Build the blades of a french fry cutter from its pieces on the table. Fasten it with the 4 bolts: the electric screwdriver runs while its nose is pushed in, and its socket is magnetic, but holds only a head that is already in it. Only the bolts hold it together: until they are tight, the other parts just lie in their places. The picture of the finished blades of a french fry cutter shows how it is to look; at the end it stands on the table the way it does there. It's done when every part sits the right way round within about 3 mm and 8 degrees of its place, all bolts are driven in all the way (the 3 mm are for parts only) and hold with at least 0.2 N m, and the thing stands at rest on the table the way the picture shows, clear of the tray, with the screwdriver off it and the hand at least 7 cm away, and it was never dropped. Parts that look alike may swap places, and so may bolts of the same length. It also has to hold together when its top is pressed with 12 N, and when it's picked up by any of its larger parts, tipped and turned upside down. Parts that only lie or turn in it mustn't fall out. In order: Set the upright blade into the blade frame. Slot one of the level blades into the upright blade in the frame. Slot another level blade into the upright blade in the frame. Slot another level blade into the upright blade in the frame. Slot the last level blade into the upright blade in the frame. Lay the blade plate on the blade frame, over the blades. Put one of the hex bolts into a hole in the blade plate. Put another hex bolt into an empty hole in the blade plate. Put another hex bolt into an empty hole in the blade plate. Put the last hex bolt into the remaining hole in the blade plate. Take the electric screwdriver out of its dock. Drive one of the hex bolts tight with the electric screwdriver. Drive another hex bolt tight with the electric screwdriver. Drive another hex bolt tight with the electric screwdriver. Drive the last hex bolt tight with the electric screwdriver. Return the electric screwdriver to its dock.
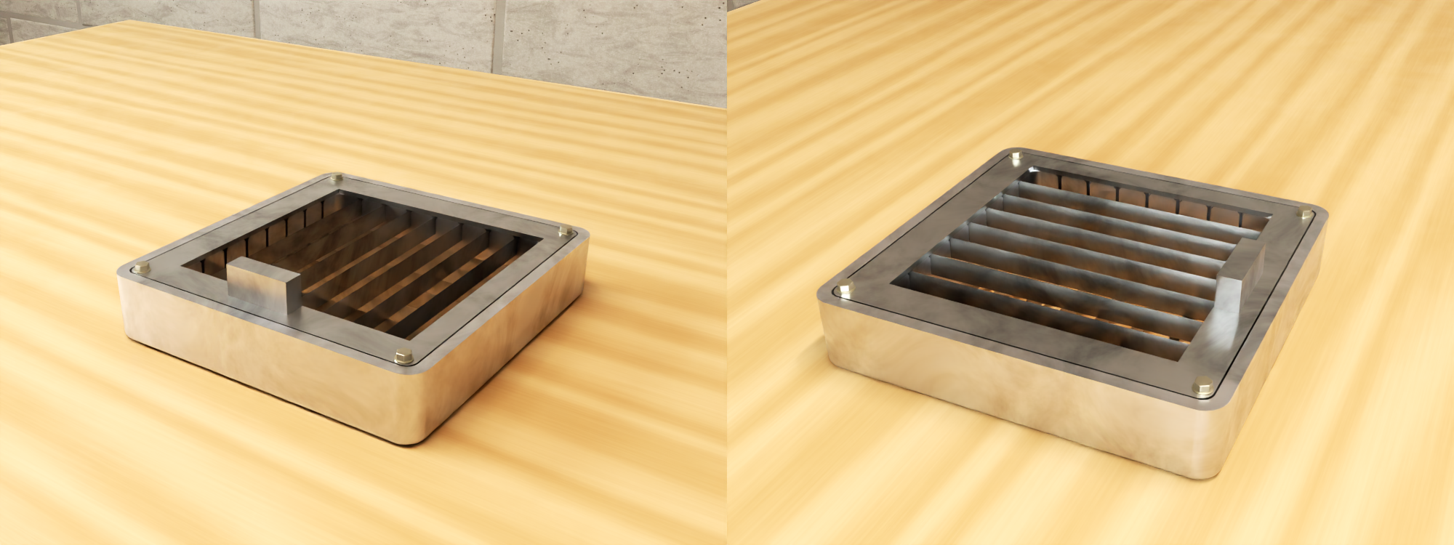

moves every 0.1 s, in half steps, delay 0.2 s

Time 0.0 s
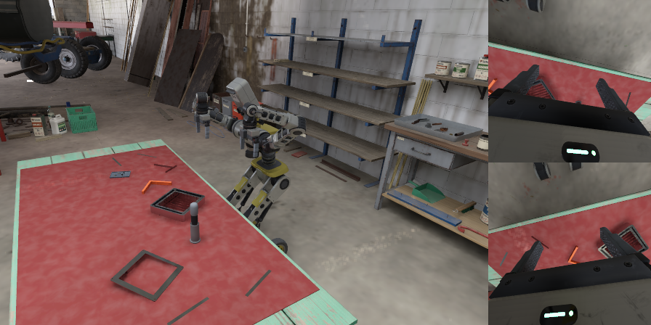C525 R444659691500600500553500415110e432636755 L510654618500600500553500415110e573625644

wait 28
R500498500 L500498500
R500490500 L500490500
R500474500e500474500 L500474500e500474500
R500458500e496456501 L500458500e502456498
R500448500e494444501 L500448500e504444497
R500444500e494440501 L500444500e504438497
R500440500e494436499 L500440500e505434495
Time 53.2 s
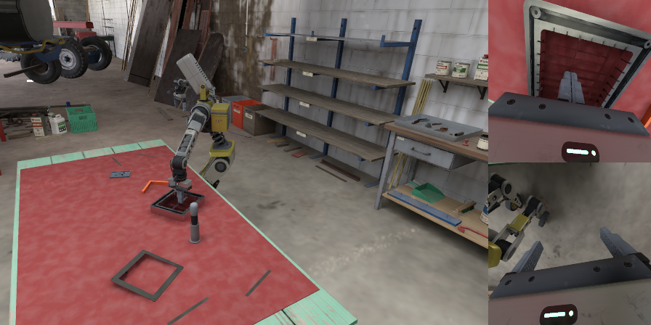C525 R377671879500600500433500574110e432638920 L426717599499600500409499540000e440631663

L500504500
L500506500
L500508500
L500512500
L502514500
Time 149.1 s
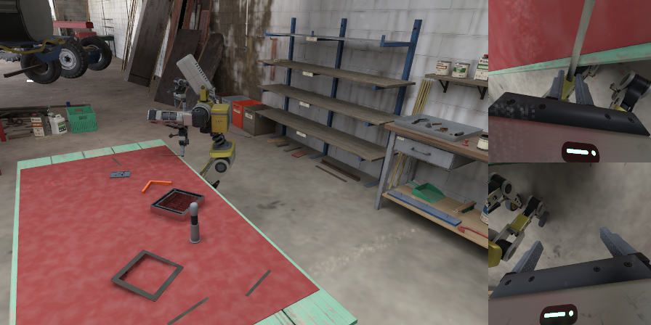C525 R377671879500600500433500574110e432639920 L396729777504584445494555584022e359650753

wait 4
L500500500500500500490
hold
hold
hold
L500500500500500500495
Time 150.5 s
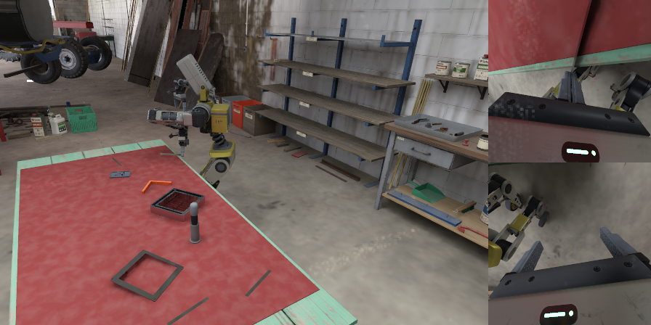C525 R377671879500600500433500574110e432639920 L396729777504584445494555583000e359650753

hold
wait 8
L500502500506500499500
L500504502516500501500
L500504502527500501500
L500504502535500502500
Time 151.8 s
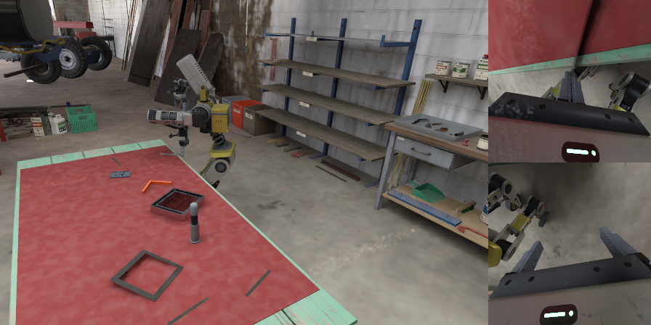C525 R377671879500600500433500574110e432639920 L396729777503585448494552585000e359650752

L500504502541502501500
L500504502545500502500
L501502504545500502500
L501502504541500501500
L501502504533500500514
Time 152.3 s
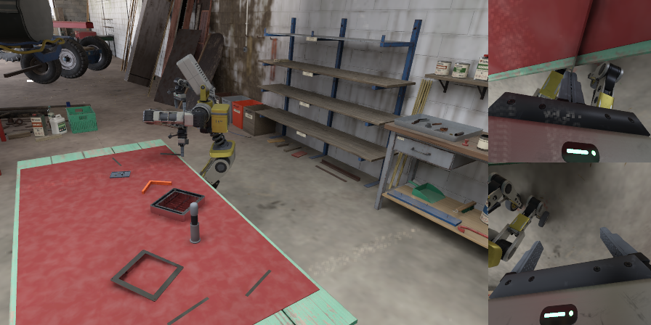C525 R377671879500600500433500574110e432639920 L396730777500598481493519598000e357647737

L502500502516500499507
hold
L499500496500500500500
L498498498
L498490500
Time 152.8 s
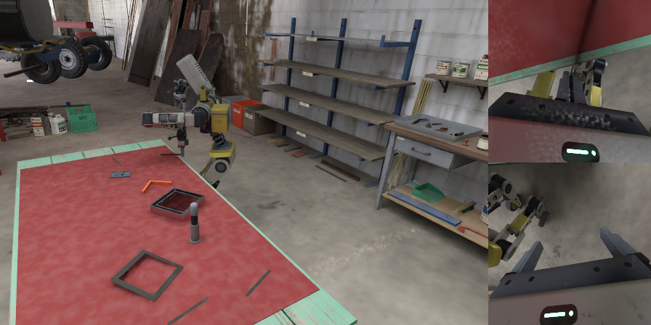C525 R377671879500600500433500574110e432639920 L397730778500600500494500600004e358648724

L494484501
L480488500
L465496498
L455502496e506484475
L451502497
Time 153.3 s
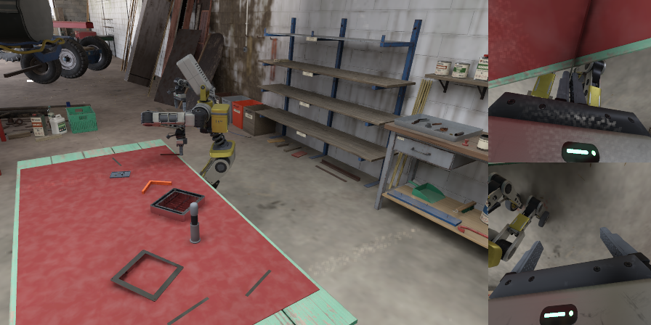C525 R377671879500600500433500574110e432639920 L393727778500600500494500600004e358645722

L446500495
L448500495
L457502496
L469500497500498500495
L484500499
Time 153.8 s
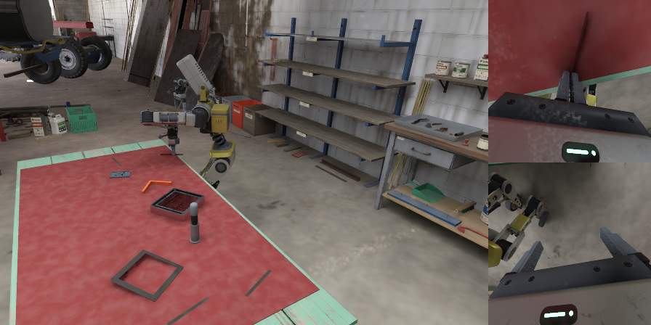C525 R377671879500600500433500574110e432639920 L380728777500600500494500600004e360642715

hold
hold
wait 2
L500494500
L500478502e502480500
L500458502
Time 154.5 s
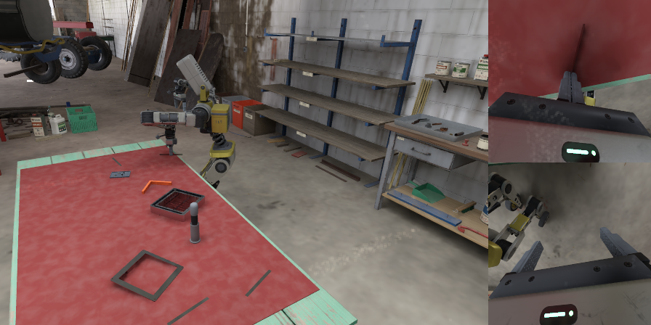C525 R377671879500600500433500574110e432639920 L377728777500600500493500600000e360642713

L500438502
L500432502
L500446500
L500466498
L500484500
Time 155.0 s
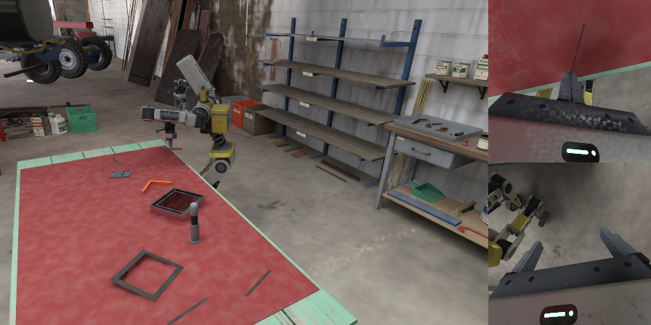C525 R377671879500600500433500574110e432640920 L377715777500600500493500600000e362634711

hold
L500500500
hold
hold
hold
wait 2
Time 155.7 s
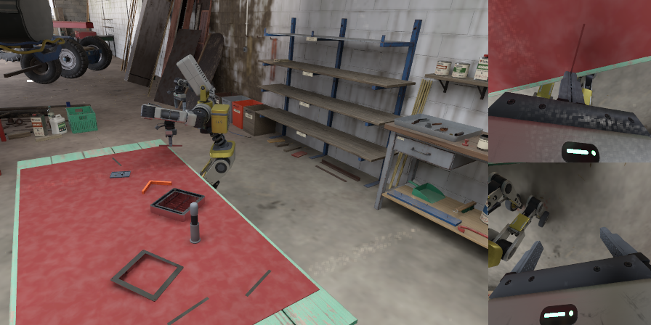C525 R377671879500600500433500574110e432640920 L377711777500600500493500600000e363631710

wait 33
L500498500
L500486498
L499474496500502500500e506478491
L499476482500508500500
L493488463500514500500
L489498437500520500500
L485500419498526500500
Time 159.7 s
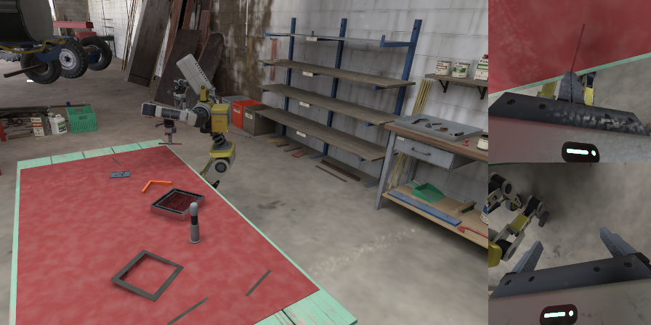C525 R377671879500600500433500574110e432639920 L377706774500600500497500600000e365628708

L485500405498530500500
L486502399498532500500
L488502401498532500500e587516409
L488502402498532500500
L491500404498532500500
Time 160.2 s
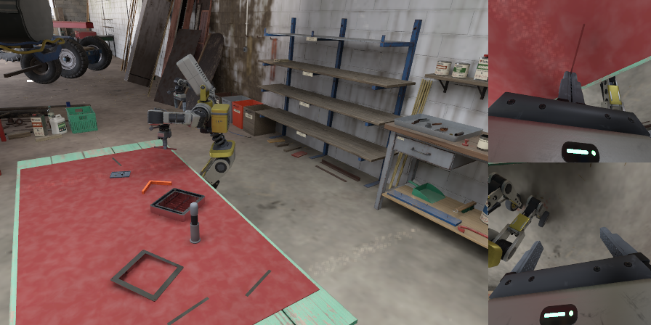C525 R377671879500600500433500574110e432639920 L373707750500600499523501597000e380632684

L495498403498534500500
L499498403496534501500
L505500404496534501500
L511500403498534498500
L517500401498534498500
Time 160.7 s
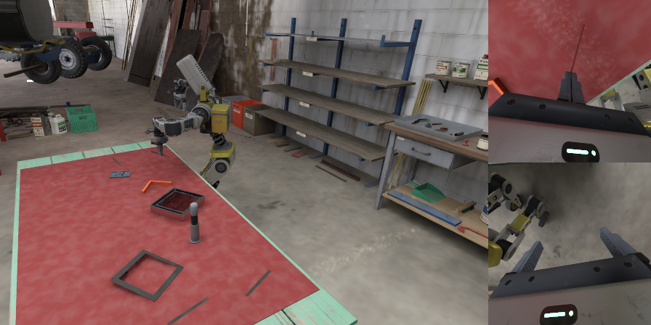C525 R377671879500600500433500574110e432639920 L371706724499600499552502586000e407641665

L525500402496534501500
L531498403496534501500
L537500404496532499500e601552516
L540502405496532499500
L540504407498532498500
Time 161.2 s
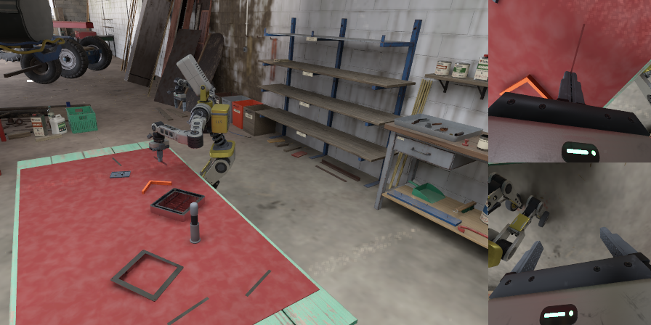C525 R377671879500600500433500574110e432639920 L378706697499600498576503565000e438655661

L542504405498532498500
L542502405496532499500
L542502407496534499500
L538502408496534499500
L538504408498532498500
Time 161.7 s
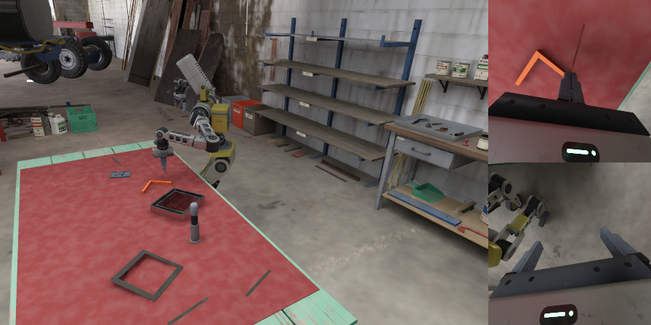C525 R377671879500600500433500574110e432639920 L390707672499600496592503540000e460663668

L540506407498532498500e527498513
L540506409498532498500
L539502410496534499500
L538498406496534499500e504494501
L536498406498532498500
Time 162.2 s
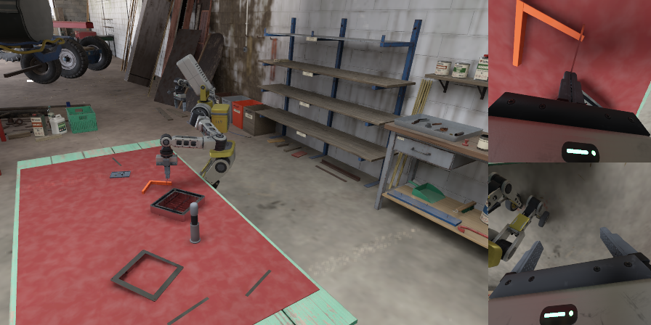C525 R377671879500600500433500574110e432639920 L400709647498600495599502510000e469662672

L534498408498532498500
L537498410496534499500e488492492
L539498412496532499500
L537500414498530498500
L535502423498528498500e473492485
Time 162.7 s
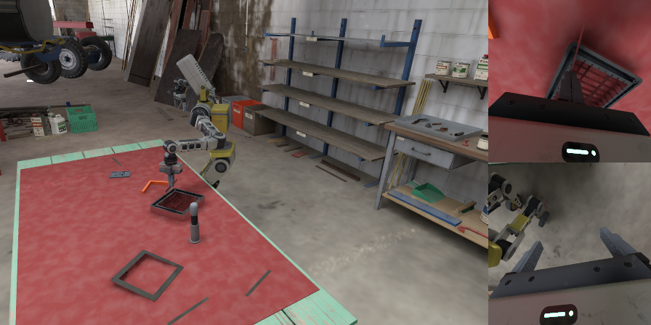C525 R377671879500600500433500574110e432639920 L411708622498600494598501479000e468659671

L524508441496522499500
L515514459498516498500
L506524479
L501528494
L500520500498500500500
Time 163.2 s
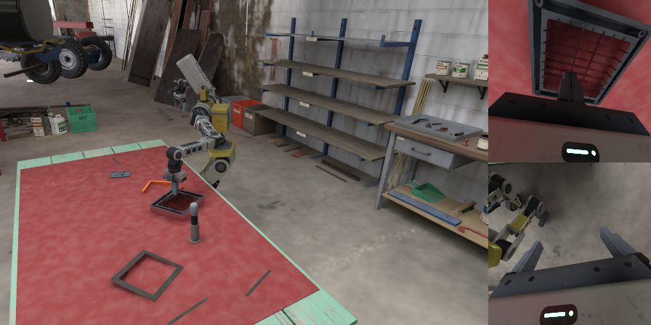C525 R377671879500600500433500574110e432639920 L418710605497600494592500460000e462657668

hold
hold
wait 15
L500502500
L500508500502502502500
L500512500
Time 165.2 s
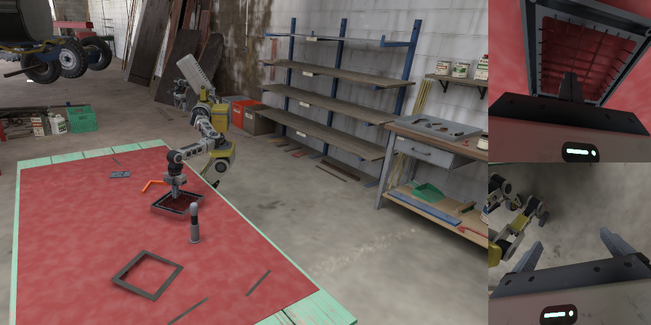C525 R377671879500600500433500574110e432639920 L418714605497600493592499460000e461658668

L498510500
L500508500
hold
L500504500
L498504500
